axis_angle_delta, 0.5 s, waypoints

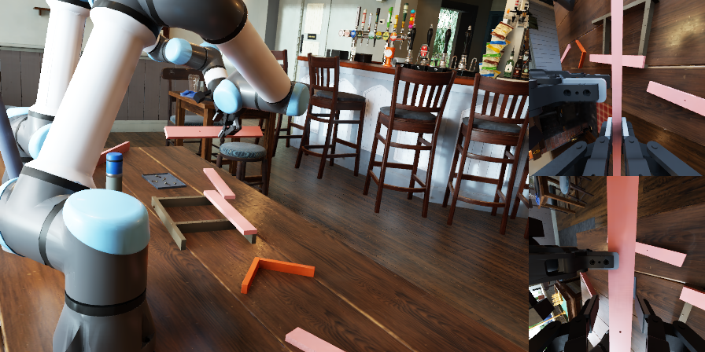R 543 188 985, 0 70 -71, 0 -71 -70, 50. L 599 227 978, 0 -70 -71, 0 71 -70, 10. Camera -118 -1096 1239, 52 81 -27, 85 -52 10

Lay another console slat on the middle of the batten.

right position: 0.0 0.4 -1.2; rotation: 0.94 -0.24 -0.22 0.1
left position: 0.0 0.0 0.0; rotation: -0.55 0.83 0.06 0.1; gripper: 0.0
